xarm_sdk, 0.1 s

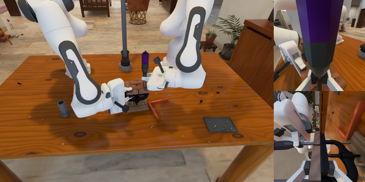R 474 17 133, -40 92 0, 0 0 -100, 34. L 436 99 207, -35 -93 -14, -93 36 -9, 11. Camera 1118 3 669, -78 6 -63, 7 100 1
right.set_servo_cartesian([473.6, 17.3, 132.9, -90.2, 0.1, 23.7])
right.set_gripper_position(357)
left.set_servo_cartesian([435.7, 98.6, 206.7, -147.1, -80.5, -144.0])
left.set_gripper_position(113)

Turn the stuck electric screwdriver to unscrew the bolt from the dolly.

right.set_servo_cartesian([472.6, 18.4, 133.2, -89.9, 0.1, 23.8])
right.set_gripper_position(12)
left.set_servo_cartesian([433.8, 97.6, 207.7, -147.1, -81.0, -135.0])
left.set_gripper_position(0)
